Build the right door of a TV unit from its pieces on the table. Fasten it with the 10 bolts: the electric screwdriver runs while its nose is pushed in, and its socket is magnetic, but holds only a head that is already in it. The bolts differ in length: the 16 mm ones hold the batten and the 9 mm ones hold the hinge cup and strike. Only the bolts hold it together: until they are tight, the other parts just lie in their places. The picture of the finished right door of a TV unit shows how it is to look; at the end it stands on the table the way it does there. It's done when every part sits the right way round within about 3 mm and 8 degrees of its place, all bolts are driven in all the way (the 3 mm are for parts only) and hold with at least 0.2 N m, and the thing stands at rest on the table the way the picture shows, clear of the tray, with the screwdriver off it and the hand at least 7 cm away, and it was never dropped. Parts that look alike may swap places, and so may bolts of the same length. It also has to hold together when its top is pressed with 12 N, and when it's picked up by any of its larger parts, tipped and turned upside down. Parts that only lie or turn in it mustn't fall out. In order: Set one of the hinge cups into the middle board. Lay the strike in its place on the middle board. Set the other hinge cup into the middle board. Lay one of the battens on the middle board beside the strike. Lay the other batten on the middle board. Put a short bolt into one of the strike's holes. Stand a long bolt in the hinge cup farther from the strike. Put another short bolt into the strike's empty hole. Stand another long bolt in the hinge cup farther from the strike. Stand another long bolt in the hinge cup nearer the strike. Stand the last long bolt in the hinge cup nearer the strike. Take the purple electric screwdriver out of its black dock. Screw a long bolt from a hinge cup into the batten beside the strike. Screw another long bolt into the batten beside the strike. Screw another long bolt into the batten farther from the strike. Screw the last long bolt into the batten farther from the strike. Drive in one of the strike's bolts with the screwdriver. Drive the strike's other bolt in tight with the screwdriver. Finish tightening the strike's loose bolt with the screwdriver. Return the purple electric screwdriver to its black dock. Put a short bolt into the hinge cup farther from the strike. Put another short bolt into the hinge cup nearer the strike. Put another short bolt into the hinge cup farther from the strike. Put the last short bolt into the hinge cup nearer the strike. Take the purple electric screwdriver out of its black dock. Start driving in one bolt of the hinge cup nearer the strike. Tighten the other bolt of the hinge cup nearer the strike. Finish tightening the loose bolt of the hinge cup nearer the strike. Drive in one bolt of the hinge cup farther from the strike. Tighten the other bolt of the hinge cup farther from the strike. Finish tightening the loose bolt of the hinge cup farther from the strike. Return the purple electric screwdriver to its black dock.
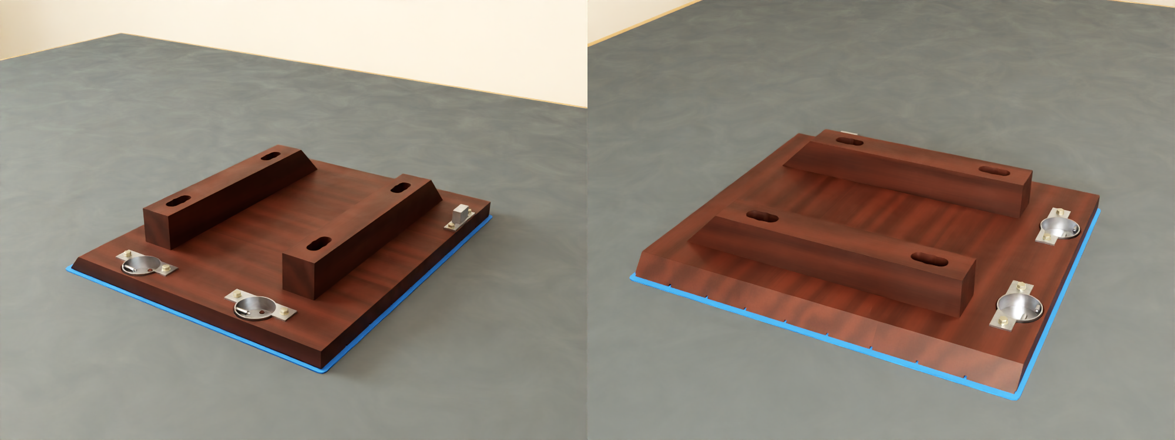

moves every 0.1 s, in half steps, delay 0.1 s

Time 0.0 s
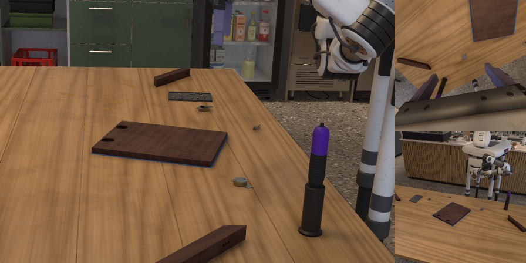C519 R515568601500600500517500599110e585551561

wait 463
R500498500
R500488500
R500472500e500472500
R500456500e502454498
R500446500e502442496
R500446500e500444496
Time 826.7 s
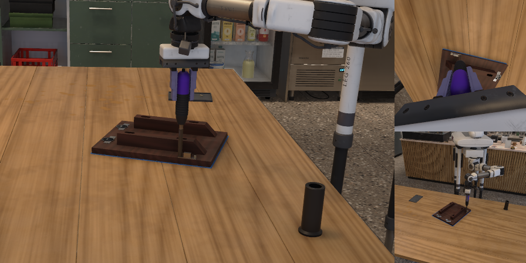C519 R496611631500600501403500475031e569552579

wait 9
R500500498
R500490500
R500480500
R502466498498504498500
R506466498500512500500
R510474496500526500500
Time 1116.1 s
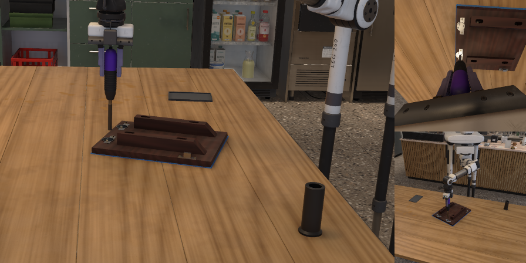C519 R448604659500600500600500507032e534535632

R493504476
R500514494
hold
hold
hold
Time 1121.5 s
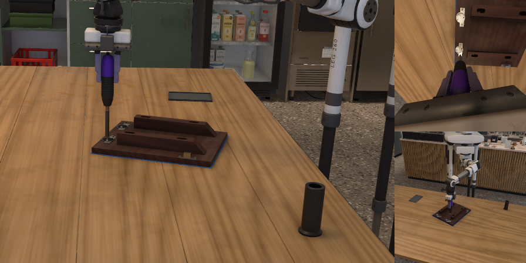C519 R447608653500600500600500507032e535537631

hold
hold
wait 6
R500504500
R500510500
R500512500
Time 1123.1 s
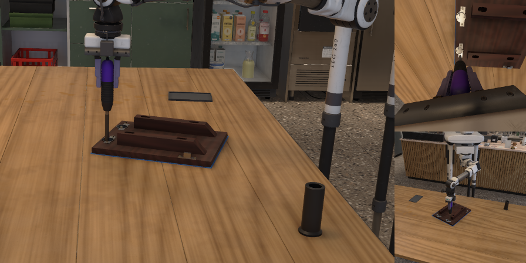C519 R447611653500600501600500507032e534539630

R498514498
hold
R500512498
R500512498
R500514498
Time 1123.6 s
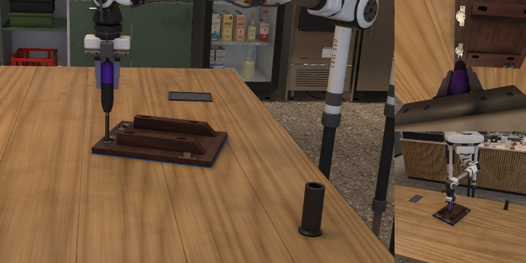C519 R447611653500600500600500507032e534539631

R500514498
R500516498
hold
hold
hold
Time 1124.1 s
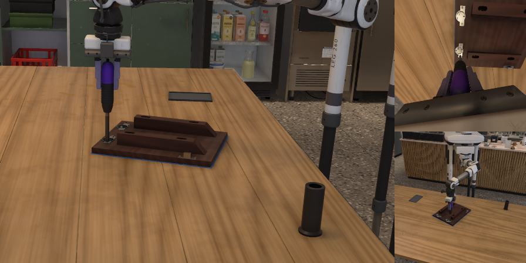C519 R447612653500600500600500507032e534539631

R500516498
hold
hold
R500516498
hold
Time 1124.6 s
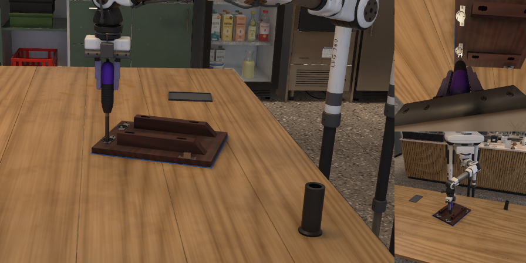C519 R447612653500600500600500507032e534539631

hold
R500516498
hold
hold
R500516498
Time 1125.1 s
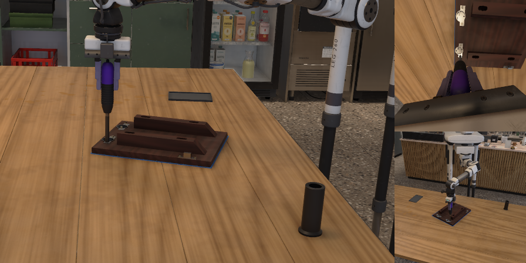C519 R447612653500600500600500507032e534539631

hold
hold
hold
hold
hold
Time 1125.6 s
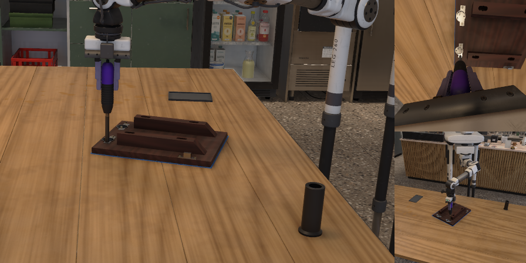C519 R447612653500600500600500507032e534539631

hold
hold
hold
R500516498
hold
R500518498
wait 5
R500516498
hold
hold
hold
hold
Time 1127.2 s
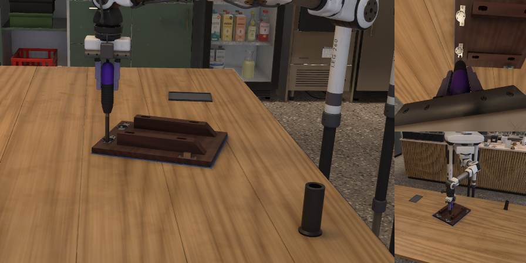C519 R447612653500600500600500507032e534539631

hold
hold
hold
hold
hold
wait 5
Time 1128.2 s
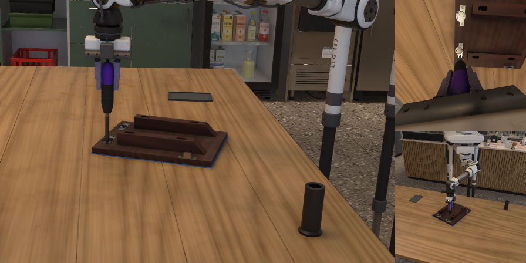C519 R447612653500600500600500507032e534539631

hold
hold
hold
hold
hold
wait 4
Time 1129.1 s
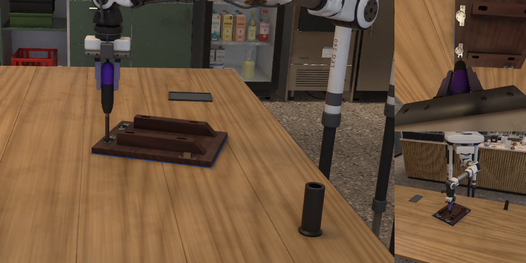C519 R447612653500600500600500507032e534539631

hold
hold
hold
hold
hold
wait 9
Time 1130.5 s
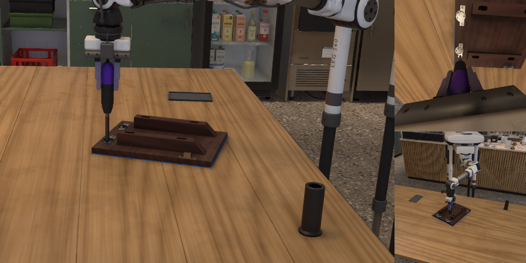C519 R447612653500600500600500507032e534539631

hold
hold
hold
hold
hold
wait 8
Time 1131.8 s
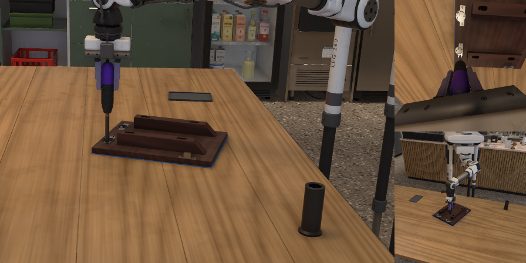C519 R447612653500600500600500507032e534539631

hold
hold
hold
hold
hold
hold
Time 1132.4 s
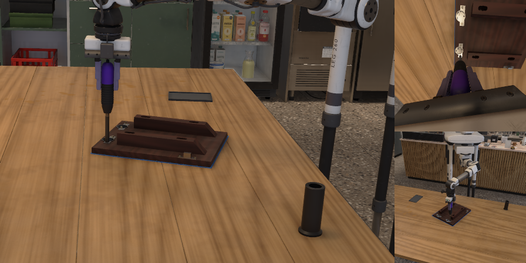C519 R447612653500600500600500507032e534539631

R500508498
R500498498
R500484500498502500500
R500476500498508500500
R500474504500520500500
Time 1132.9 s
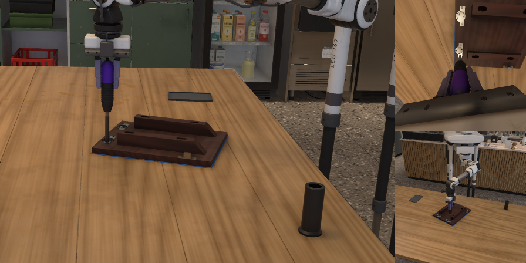C519 R447611653500600500600500506032e534539631

R502480508500532500500
R504492512500538500500
R502498512500538500500
R502496514500538500500
R502496514500538500500
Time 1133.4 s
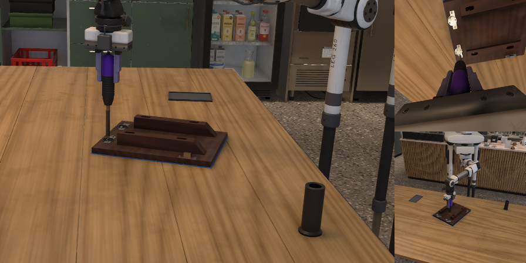C519 R447607655500600500598500480032e535537631

R500494514500540500500
R502496512500540500500
R504496512500538500500
R506496512500538500500
R504496512500538500500
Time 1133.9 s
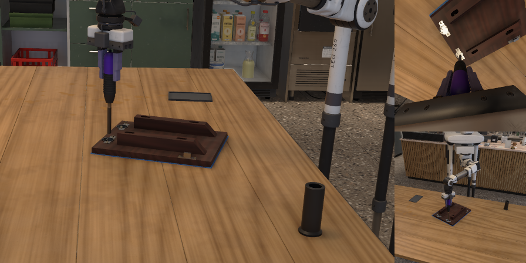C519 R448607659500600500585500447032e534538631

R502496512500538500500
R502494512500540500500
R502494512500540500500
R502494514500538500500
R502494514500538500500
